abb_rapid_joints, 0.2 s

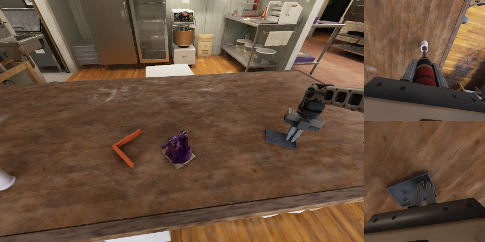R joints 88 53 -120 44 -66 70 24, 489 -524 16, -5 4 -100, -62 -79 0, 9. L joints 131 66 -119 63 -80 105 -96, 435 532 295, -1 0 -100, -100 1 1, 37. Torso joints 351. Base. Camera 124 -11 473, 75 -10 -65, -13 -99 0
T_ROB_R: MoveAbsJ [87.7,53.5,-119.9,44.3,-65.6,70.4,24.0], vmax, fine, tool0;
T_ROB_R: g_MoveTo 8.7;
T_ROB_L: MoveAbsJ [130.7,65.8,-119.1,63.3,-79.8,104.9,-95.7], vmax, fine, tool0;
T_ROB_L: g_MoveTo 36.7;
Set_torso [351.2];
Set_base [0.0,0.0,0.0];

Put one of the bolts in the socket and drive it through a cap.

T_ROB_R: MoveAbsJ [87.6,53.6,-119.9,44.4,-65.6,70.2,24.4], vmax, fine, tool0;
T_ROB_R: g_MoveTo 9.4;
T_ROB_L: MoveAbsJ [130.8,65.7,-119.1,63.3,-79.8,105.0,-95.6], vmax, fine, tool0;
T_ROB_L: g_MoveTo 0.0;
Set_base [0.0,-0.1,0.0];
